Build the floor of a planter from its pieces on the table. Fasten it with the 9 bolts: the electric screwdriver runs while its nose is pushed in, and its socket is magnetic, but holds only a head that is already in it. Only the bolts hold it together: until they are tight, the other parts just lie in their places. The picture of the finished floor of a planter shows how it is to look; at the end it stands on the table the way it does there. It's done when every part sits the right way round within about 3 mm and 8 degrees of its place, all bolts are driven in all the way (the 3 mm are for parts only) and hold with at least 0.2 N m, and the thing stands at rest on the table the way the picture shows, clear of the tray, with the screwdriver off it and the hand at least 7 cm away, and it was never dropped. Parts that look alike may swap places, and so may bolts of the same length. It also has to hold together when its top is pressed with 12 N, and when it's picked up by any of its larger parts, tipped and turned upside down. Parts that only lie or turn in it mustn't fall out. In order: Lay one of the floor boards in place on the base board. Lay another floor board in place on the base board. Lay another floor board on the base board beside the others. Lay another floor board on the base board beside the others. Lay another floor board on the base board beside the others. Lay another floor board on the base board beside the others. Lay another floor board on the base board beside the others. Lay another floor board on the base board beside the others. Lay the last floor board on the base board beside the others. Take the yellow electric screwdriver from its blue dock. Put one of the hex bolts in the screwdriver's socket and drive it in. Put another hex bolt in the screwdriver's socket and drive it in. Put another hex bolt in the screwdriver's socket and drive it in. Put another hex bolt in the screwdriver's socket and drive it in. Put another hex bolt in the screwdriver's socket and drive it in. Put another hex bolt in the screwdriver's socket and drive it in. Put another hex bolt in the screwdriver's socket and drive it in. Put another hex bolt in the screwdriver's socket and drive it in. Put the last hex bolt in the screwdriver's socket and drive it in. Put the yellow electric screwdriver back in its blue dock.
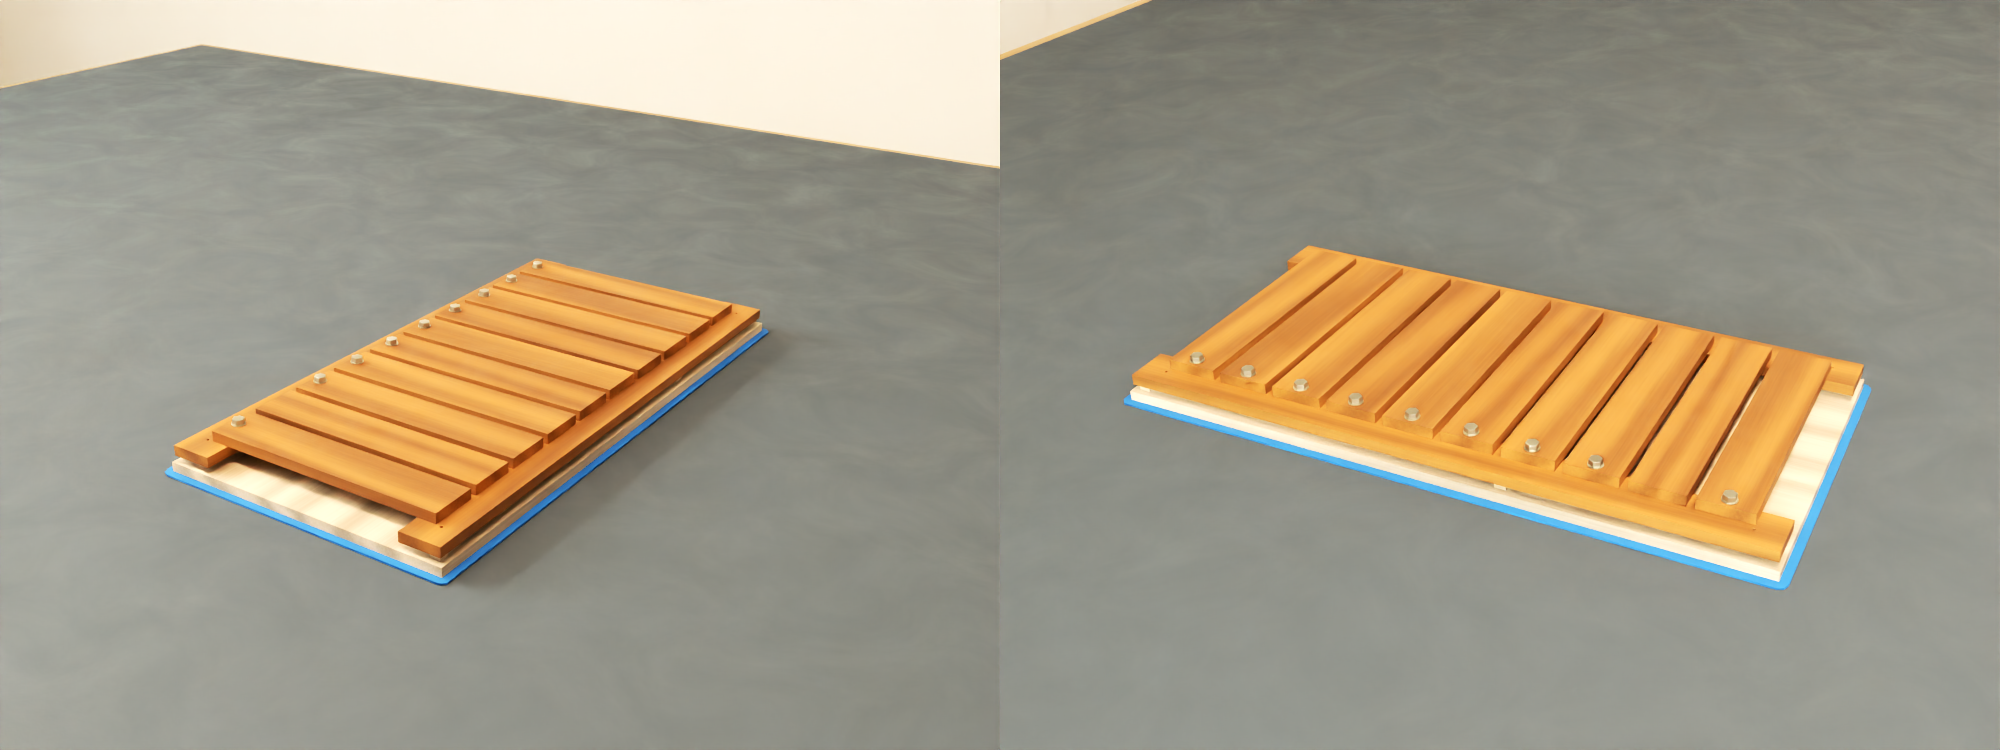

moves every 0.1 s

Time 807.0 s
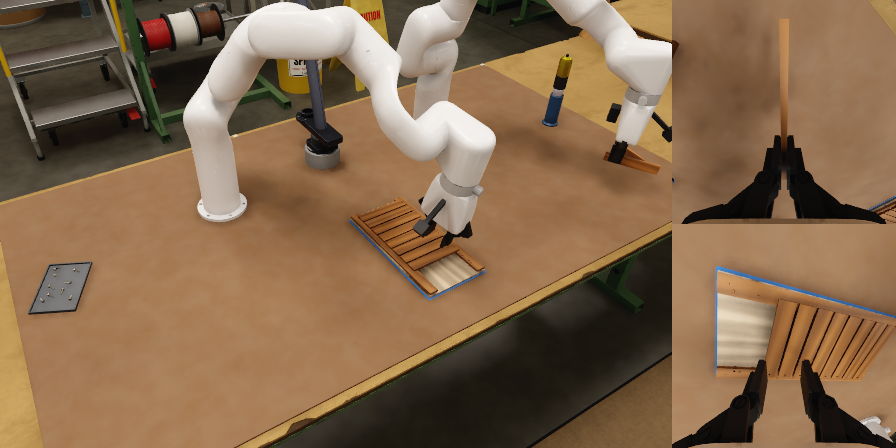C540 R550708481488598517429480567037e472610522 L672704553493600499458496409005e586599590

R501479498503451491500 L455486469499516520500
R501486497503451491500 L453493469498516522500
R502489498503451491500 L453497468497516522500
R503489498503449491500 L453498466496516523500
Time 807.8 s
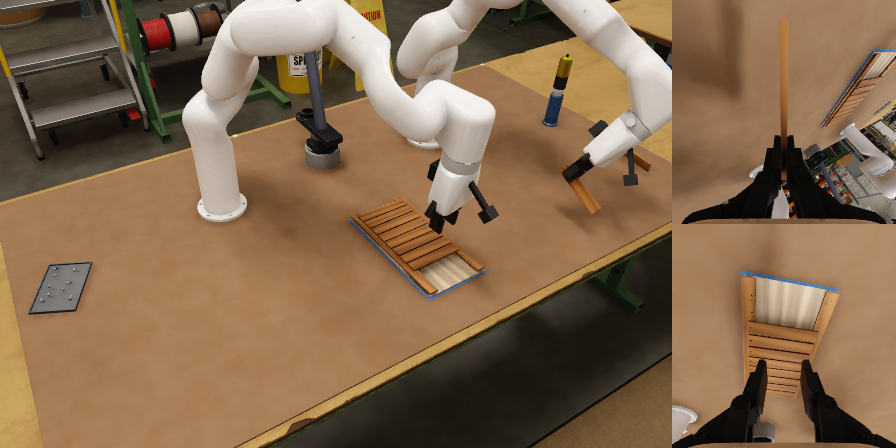C540 R551697478493599510432502427036e464605518 L632699524435576504437450440005e593607580

R501492497501451493500 L453496468490512522500
R501492496501450494500 L451496467489511523500
R501492497500450495500 L452498468488510523500
R503490497500450495500 L452499467487509523500
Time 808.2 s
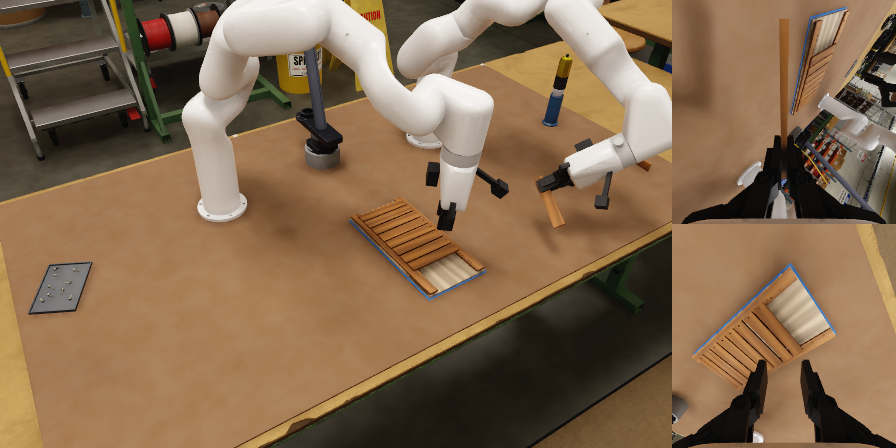C540 R552693477495600506499506400036e461603516 L611698510416554505449424461005e598615574

R502490498500449495500 L454498466487507523500
R500491497500450496500 L457498468487506523500
R501490498499450496500 L456499468486505523500
R501491498499449496500 L454499468486504522500
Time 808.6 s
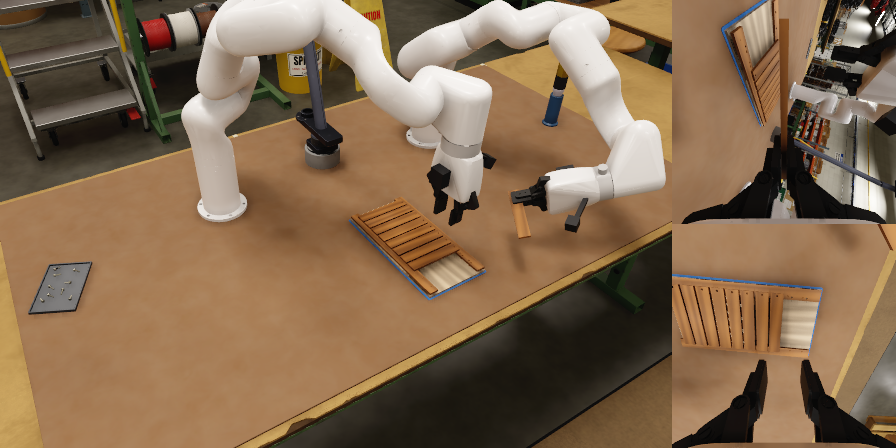C540 R552689476498600503567503426036e458601515 L593697496404526506474405482005e602627567

R501493498499450497500 L455498469486503521500
R501493498499450498500 L454497473488501519500
R502491499498452498500 L453496482491500515500e491509489
R501493499498466499500 L454494490494500509500
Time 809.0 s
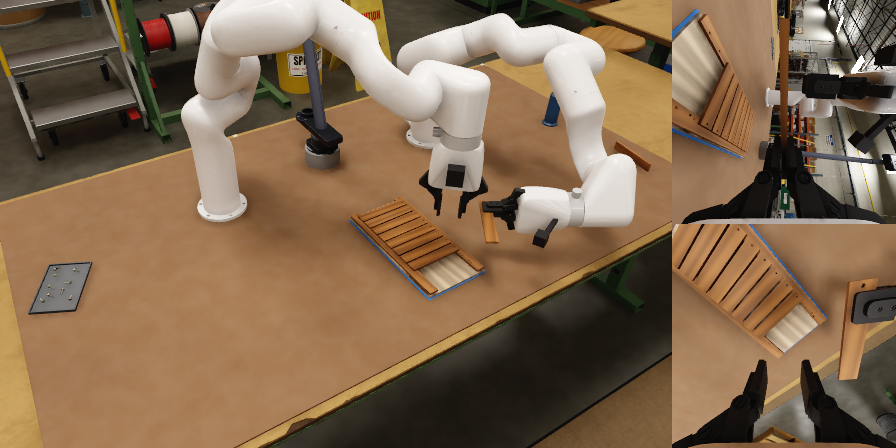C540 R553685476500600500599500487036e456600514 L574695486400503506497400498005e602636562

L453494495496500505500
R500500500500497500500 L458495499
L462495501
R500500500 L474497501
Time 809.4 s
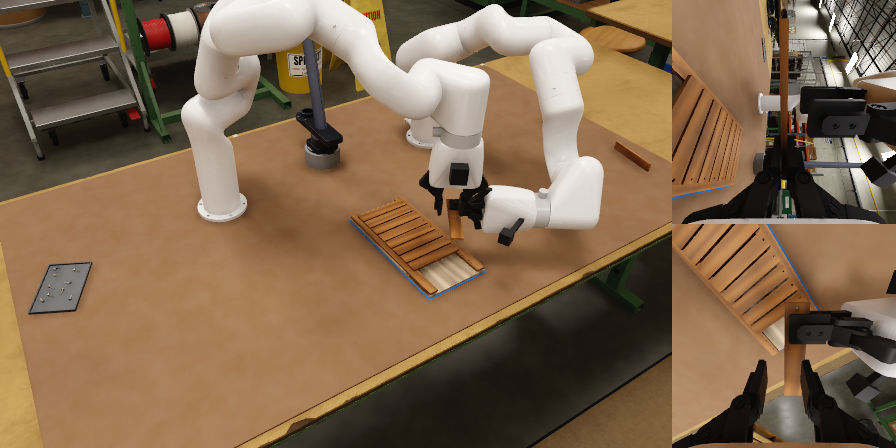C540 R553685475501600499600499494037e455600514 L556693486400500507500400500005e596629561

L489499501
hold
hold
hold
hold
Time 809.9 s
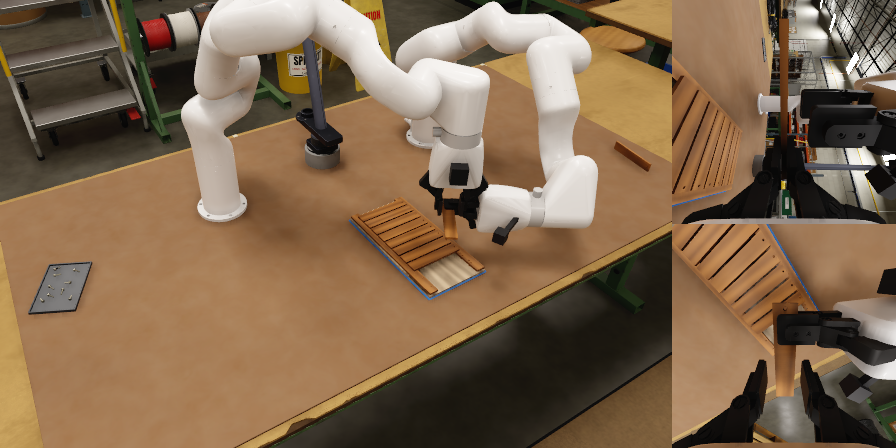C540 R553685475500600499600500494036e455600514 L555693486400500506500400500005e594628562

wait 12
R500503501501500500500
R501508502
R501511502501500500500
R501509502
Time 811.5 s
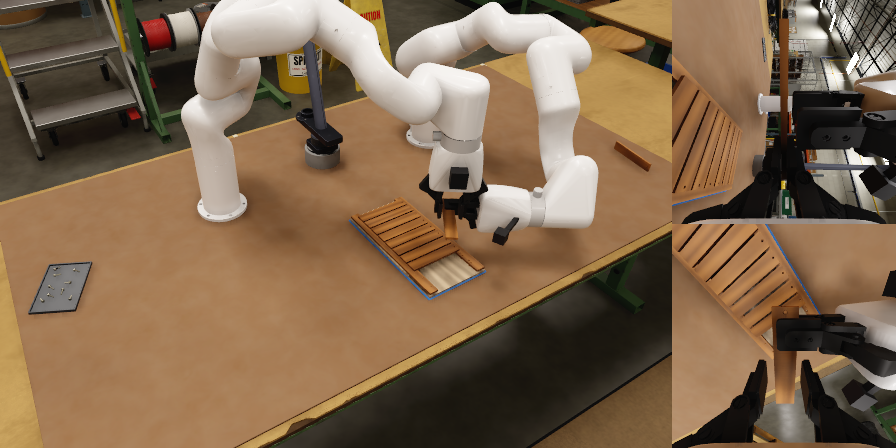C540 R553688476500600501600500494036e456601513 L555693486400500506500400500005e595628561

R501505500
R500504500
R500504500
R500501500
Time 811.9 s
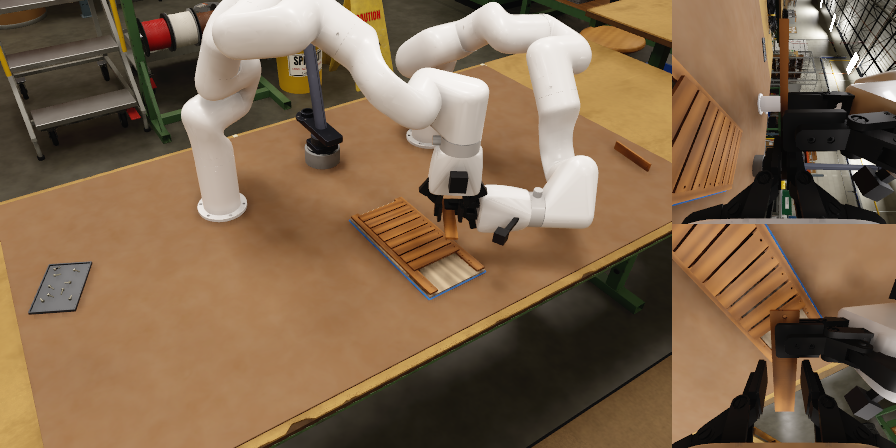C540 R553690476501600501600499494036e457601513 L555693486400500506500400500005e595628562

hold
R500500500500500500482
R500500500
hold
hold
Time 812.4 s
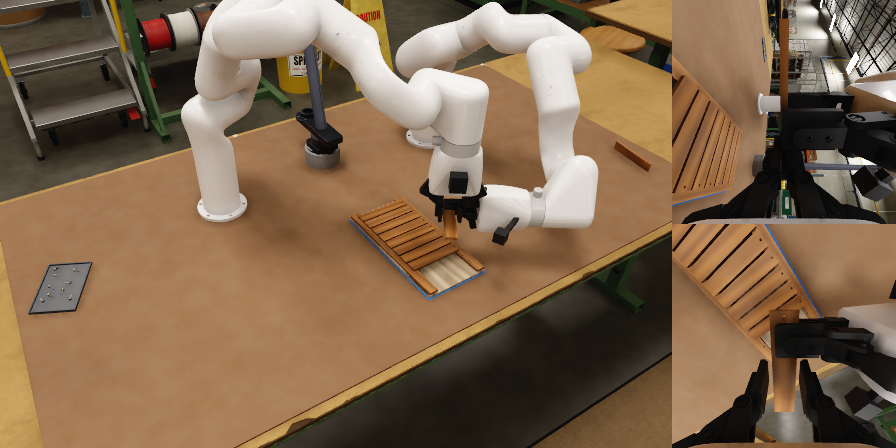C540 R553690476501600501600499494029e457601513 L555693486400500506500400500005e595628562

hold
hold
hold
R500500500500500500493
R500500500500500500504
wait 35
L500500500500500500516
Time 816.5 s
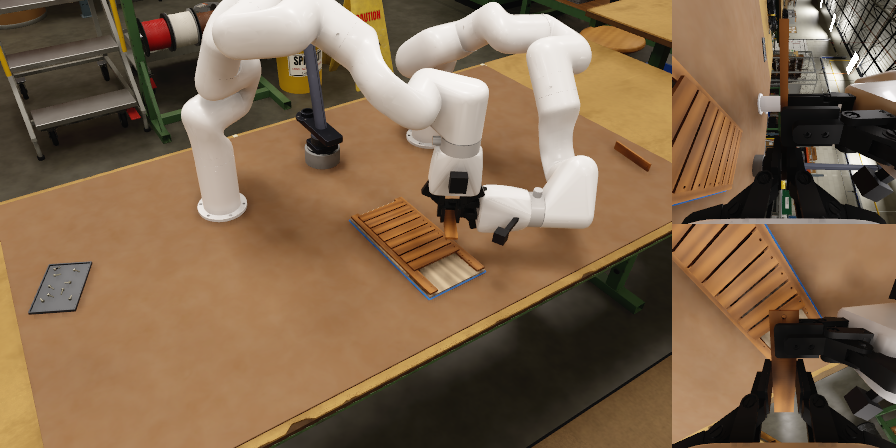C540 R553690476501600501600499494024e457601513 L555693486400500506500400500005e595628561

hold
hold
hold
hold
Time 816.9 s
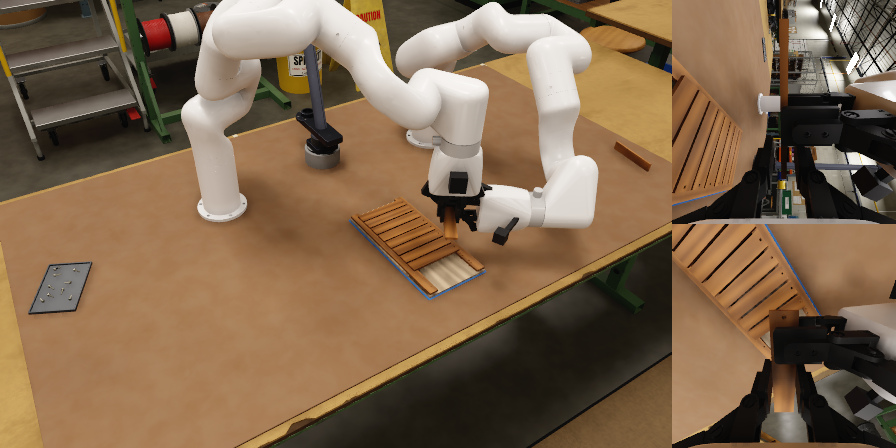C540 R553690476501600501600499494024e457601513 L555693486400500506500400500022e595628561

hold
L501500500
L512500499
L526499499500500500506
